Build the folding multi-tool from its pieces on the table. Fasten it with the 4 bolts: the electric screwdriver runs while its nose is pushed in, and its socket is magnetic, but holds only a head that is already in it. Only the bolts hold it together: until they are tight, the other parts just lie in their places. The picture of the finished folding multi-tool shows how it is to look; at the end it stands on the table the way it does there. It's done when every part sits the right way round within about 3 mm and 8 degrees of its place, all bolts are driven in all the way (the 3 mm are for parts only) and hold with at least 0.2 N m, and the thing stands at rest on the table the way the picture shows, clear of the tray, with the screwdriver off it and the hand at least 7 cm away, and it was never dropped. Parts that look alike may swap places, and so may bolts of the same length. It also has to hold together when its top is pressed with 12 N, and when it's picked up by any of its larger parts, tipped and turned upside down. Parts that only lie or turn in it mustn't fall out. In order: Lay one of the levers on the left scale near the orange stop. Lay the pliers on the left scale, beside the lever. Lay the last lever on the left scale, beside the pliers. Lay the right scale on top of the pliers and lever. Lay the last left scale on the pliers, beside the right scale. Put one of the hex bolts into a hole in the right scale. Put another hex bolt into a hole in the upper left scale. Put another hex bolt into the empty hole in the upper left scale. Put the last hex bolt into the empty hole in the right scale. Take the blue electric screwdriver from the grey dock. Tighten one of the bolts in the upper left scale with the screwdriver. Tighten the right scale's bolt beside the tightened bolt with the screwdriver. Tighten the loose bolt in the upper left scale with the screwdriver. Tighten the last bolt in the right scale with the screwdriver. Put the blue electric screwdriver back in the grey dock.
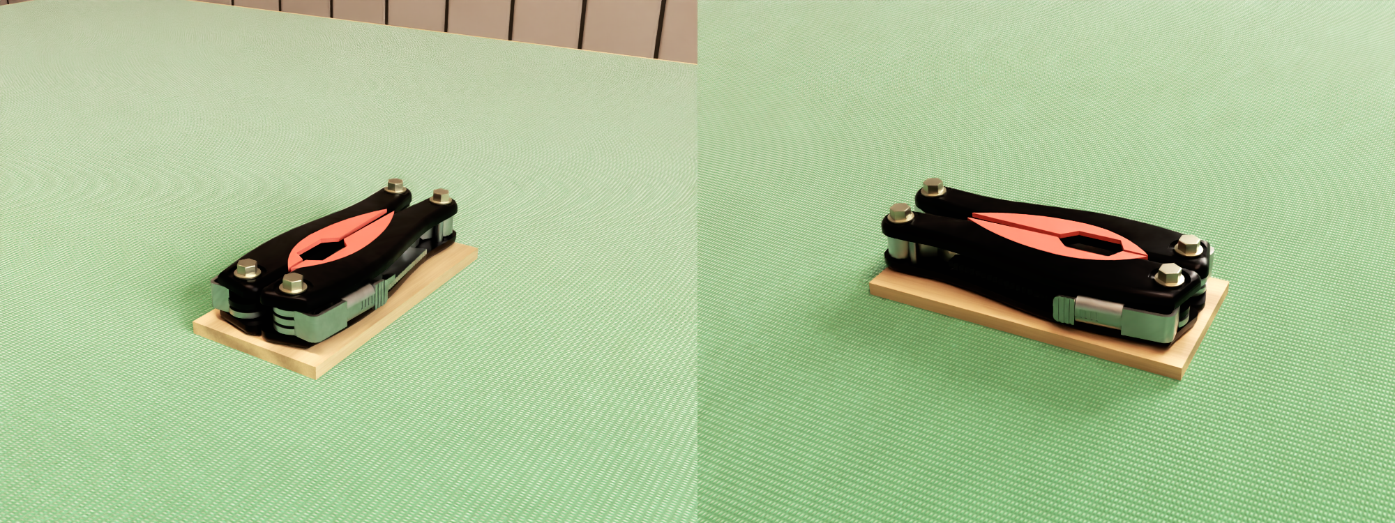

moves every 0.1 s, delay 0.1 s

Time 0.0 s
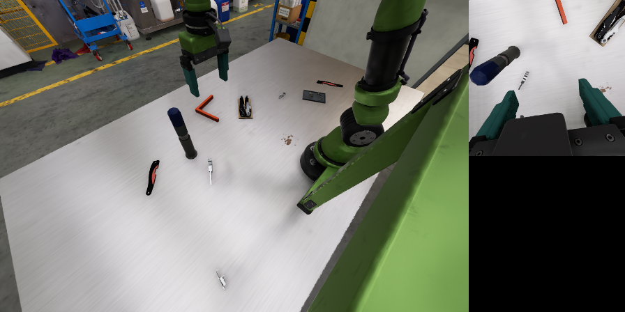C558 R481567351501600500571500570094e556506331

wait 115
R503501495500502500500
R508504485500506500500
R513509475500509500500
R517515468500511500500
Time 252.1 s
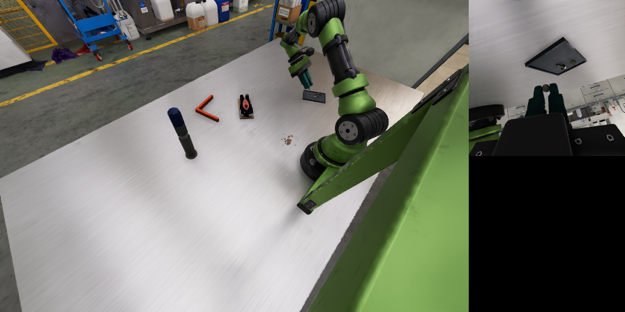C558 R587616423555572457574484566011e559534382

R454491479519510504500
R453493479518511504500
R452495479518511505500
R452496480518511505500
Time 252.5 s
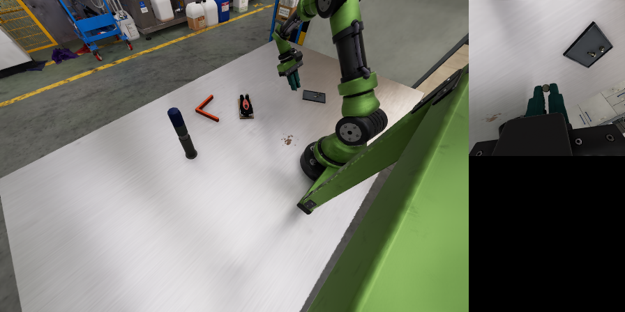C558 R567613414544585471583473548011e556521367

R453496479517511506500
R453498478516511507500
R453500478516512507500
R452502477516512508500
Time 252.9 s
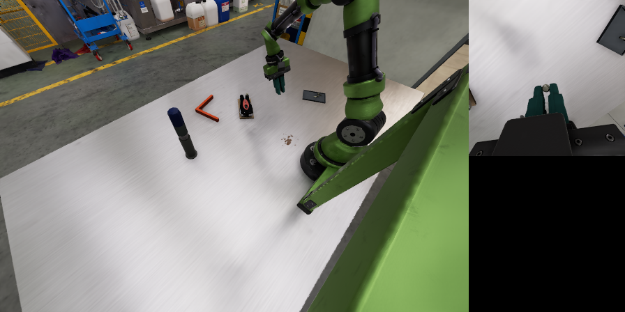C558 R547612405533594488592471526011e554514354

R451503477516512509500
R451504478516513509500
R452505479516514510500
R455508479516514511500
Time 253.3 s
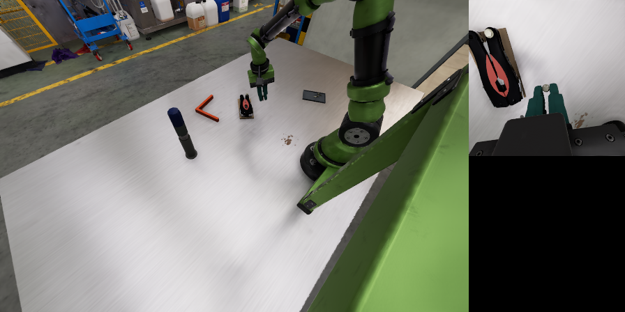C558 R526614395520598506598480502011e553510343

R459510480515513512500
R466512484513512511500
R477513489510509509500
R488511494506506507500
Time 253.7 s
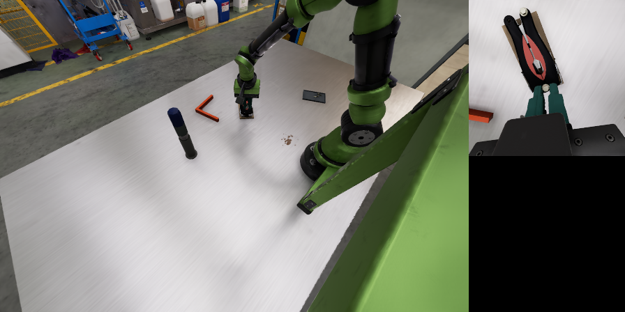C558 R511619388507597523599497483011e549510336

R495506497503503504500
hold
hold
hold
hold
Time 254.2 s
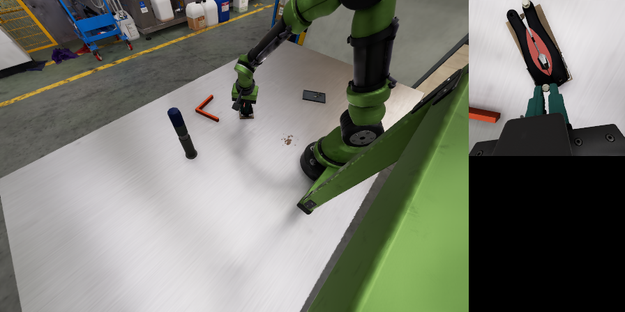C558 R510620388504597526598501481011e548511335

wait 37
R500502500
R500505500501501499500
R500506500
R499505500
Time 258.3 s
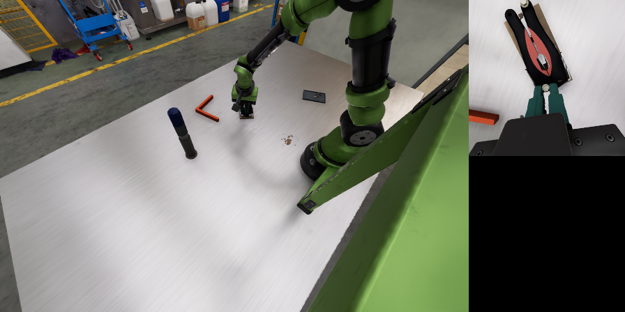C558 R510622388506596526598500480011e546511335

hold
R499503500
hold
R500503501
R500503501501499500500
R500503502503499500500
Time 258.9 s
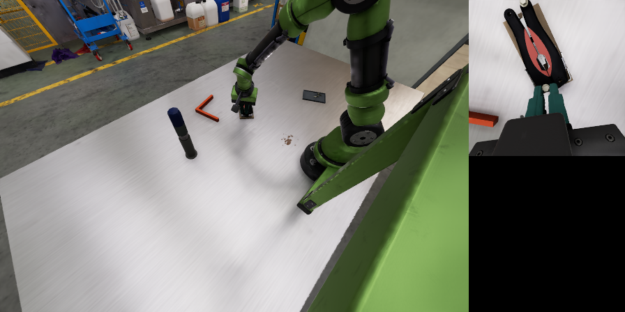C558 R510622388506596527598500480011e546512335

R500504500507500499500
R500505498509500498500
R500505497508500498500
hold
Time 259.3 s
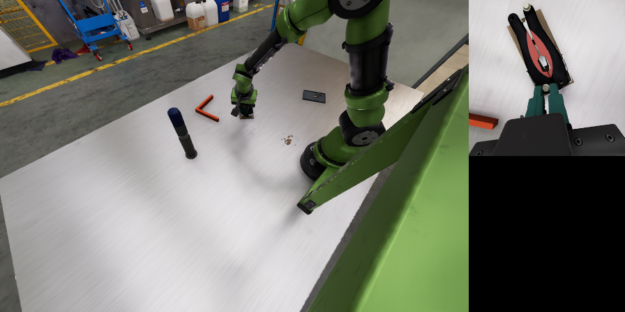C558 R510623388508592538598500480011e543513329

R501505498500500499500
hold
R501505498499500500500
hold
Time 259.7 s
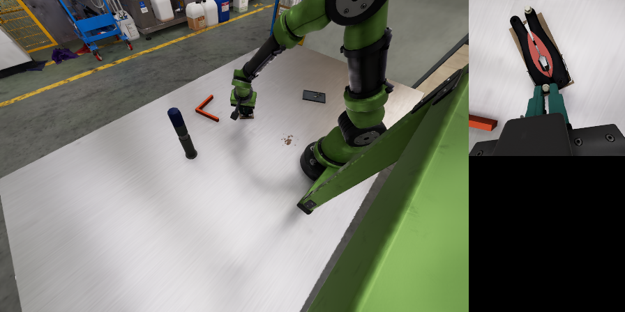C558 R510623388508591540598500480011e542513328

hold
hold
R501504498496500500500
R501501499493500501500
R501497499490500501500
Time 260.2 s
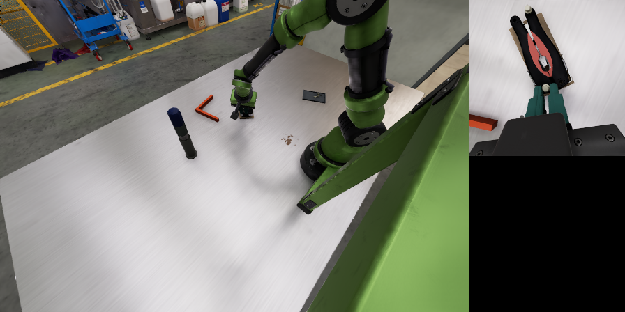C558 R510623388508592539598500480011e543513329

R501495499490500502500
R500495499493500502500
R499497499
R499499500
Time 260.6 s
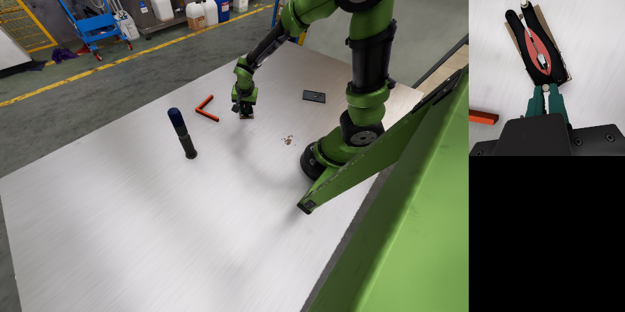C558 R510621387506596527598500480011e547511335

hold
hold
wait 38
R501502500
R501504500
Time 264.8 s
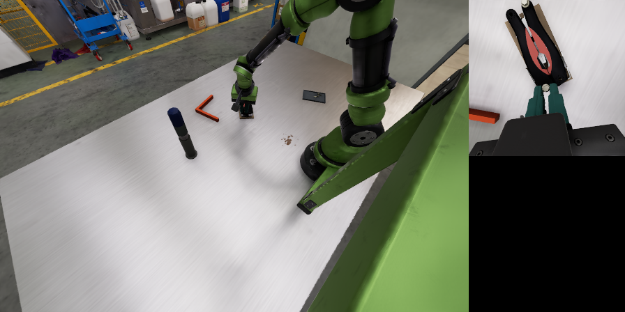C558 R510621387506596527598500480011e547511335

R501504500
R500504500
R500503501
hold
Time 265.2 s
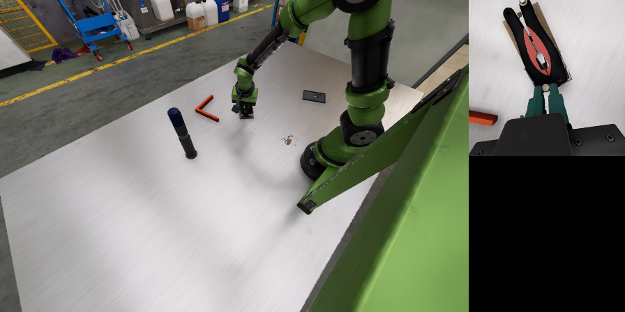C558 R510622387506596527598500480011e546511335

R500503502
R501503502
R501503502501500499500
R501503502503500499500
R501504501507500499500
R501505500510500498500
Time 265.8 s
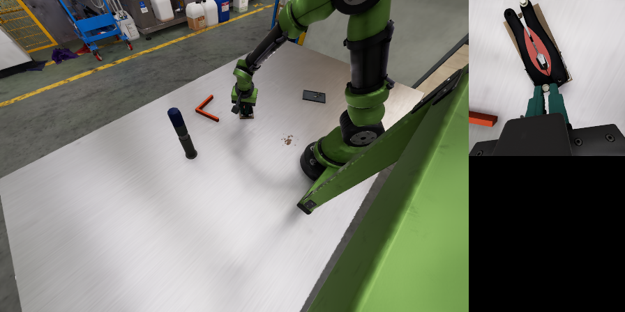C558 R510622388506595531598500480011e545512333

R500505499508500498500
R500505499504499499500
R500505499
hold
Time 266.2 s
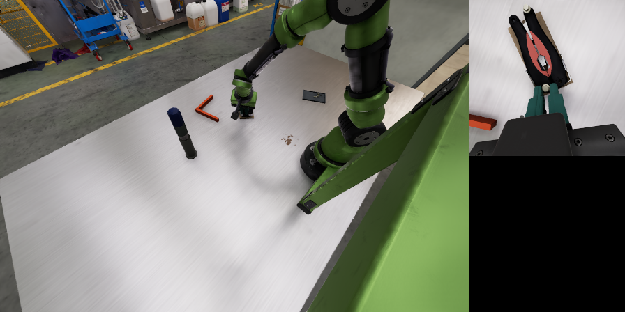C558 R510623387508591540598500480011e543513328

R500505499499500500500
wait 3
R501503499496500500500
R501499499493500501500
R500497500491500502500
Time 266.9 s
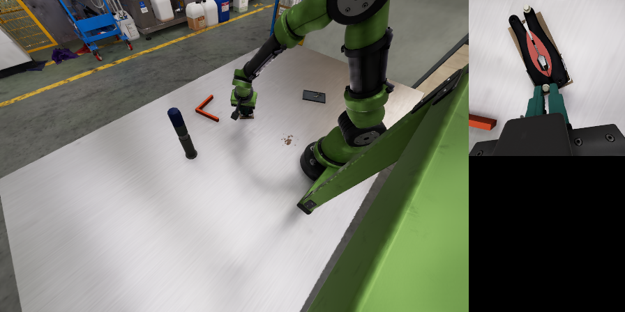C558 R510623387508593537598500480011e544512331

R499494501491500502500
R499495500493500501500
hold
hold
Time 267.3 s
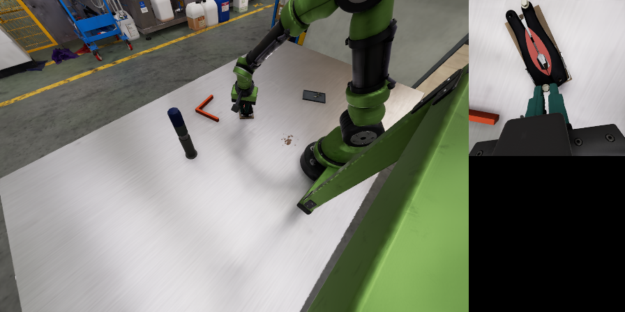C558 R510621387506596526598499480011e547511335

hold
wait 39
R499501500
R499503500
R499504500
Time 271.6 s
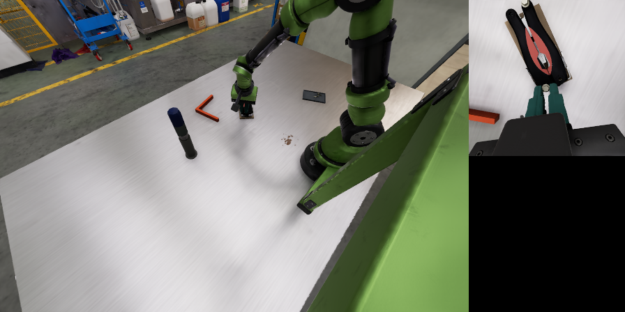C558 R509621387506596526598499480011e546511335

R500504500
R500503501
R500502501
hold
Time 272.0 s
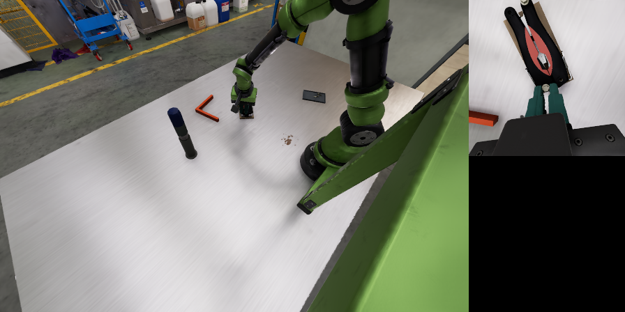C558 R509623388506596526598499480011e546512335

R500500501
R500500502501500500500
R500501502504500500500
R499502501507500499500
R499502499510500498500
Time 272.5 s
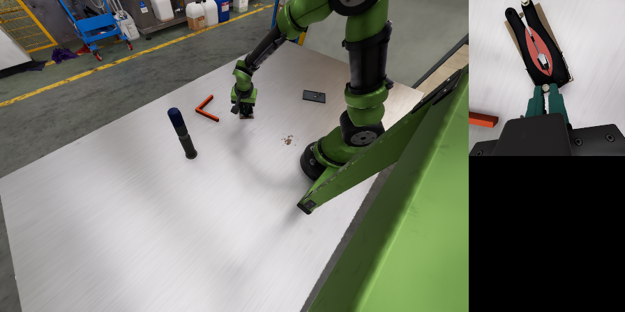C558 R509623388507595531598499480011e544512333

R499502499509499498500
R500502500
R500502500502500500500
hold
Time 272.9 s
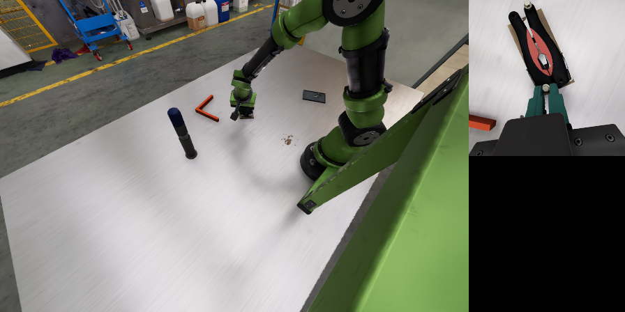C558 R509624387508592539598500480011e542513329

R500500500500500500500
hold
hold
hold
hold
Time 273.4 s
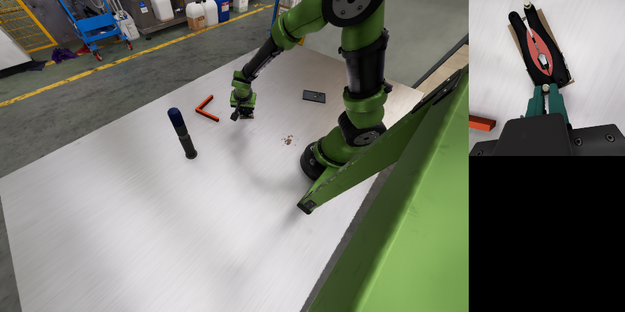C558 R509624387508592539598500480011e541513329

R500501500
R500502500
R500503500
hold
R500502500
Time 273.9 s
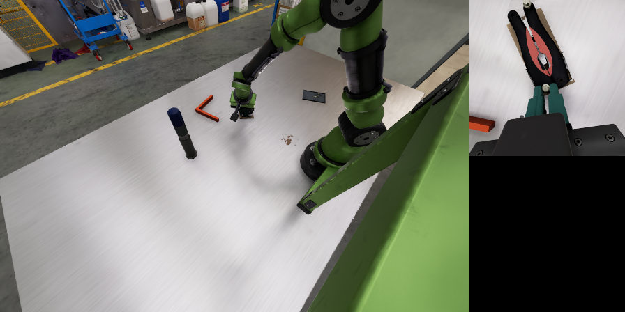C558 R509625387508592539598500480011e541514329

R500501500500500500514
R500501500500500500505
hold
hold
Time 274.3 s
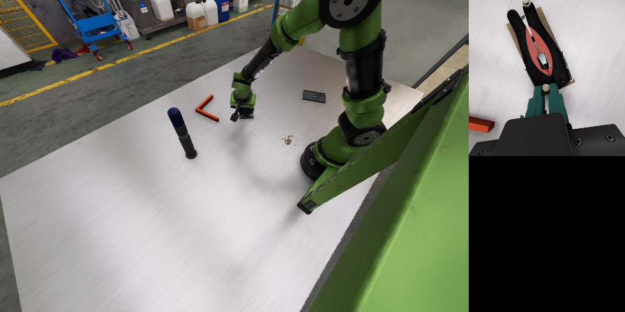C558 R509625387508592539598500480013e541514329

hold
R500498501
R500494501
R500488500
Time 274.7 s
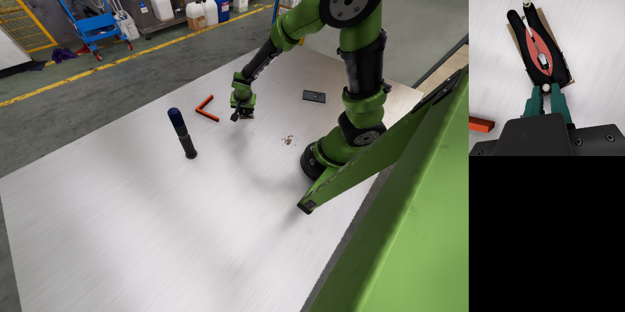C558 R509624388508592539598500480016e541514329

R500483499
R499486500
hold
R500499500
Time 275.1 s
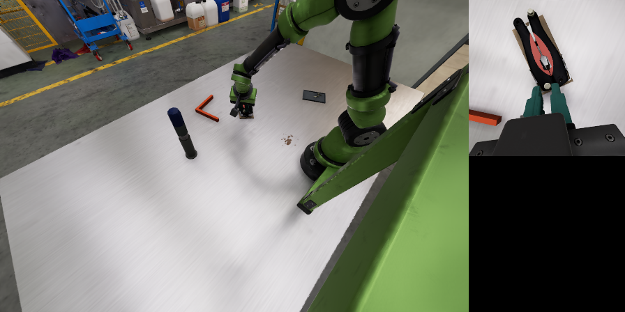C558 R509619388508592539598500480016e545511328

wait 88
R500500500500500500516
R504494502500502502500
R509486504499504505500
R518481507498508510500
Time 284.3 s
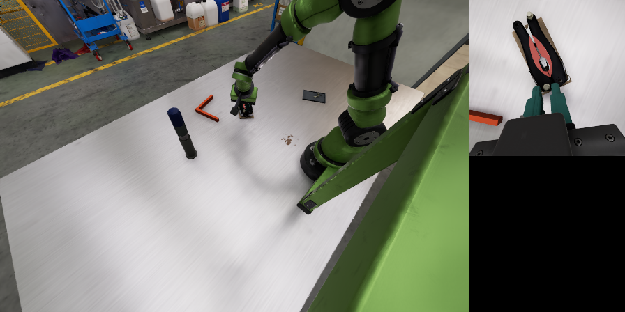C558 R511616388506592538597503477016e549509328

R528481510497512514500
R537484513495514516500
R541488515494515517500
R542491516494515517500
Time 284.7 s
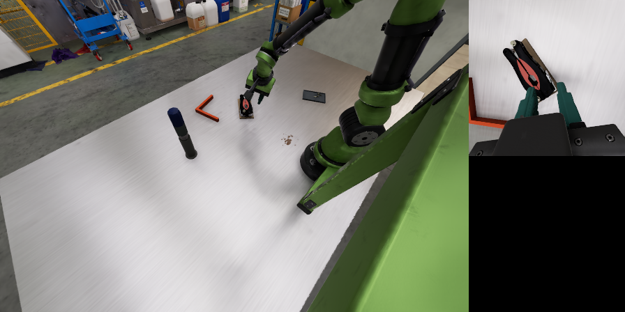C558 R525609393492594532588522458032e567503331

R543494516494514516500
R544496517493514515500
R545497517492514515500
R545497517492514515500
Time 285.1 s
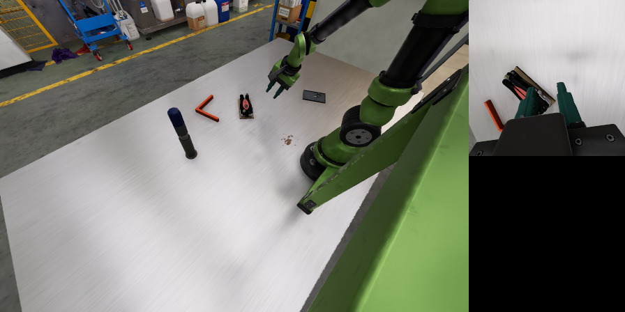C558 R544607400475593526570536438032e578501331

R545498517492514515500
R545499517491513514500
R545499518490513514500
R545501518489513514500
